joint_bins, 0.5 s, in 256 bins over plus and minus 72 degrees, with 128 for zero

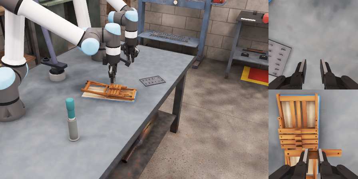R joints 31 13 109 122 90 12, 445 -36 132, -1 -2 -100, 33 -94 1, 17. L joints 5 -10 133 122 90 -100, 400 256 132, -1 0 -100, -97 26 1, 28. Camera 1077 -1068 772, -38 78 -51, 89 45 3

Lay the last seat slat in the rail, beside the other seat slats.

133 146 118 137 128 133 0 128 128 128 128 128 128 83
